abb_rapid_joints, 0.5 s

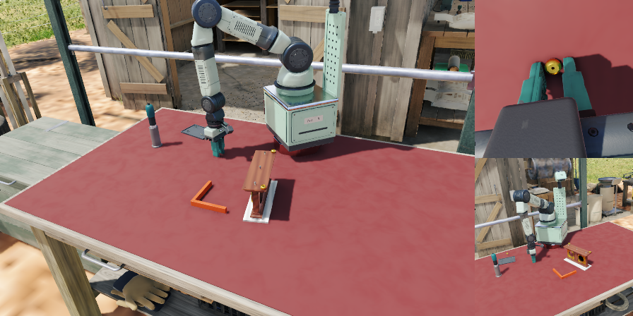R joints 10 55 6 130 46 -6 3, 330 -59 13, 0 0 -100, -82 -57 0, 22. Camera 602 1270 760, -22 -84 -50, -95 29 -7
MoveAbsJ [10.4,54.7,5.7,130.0,46.0,-6.5,2.6], vmax, fine, tool0;
g_MoveTo 22.3;

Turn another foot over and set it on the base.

g_MoveTo 14.2;
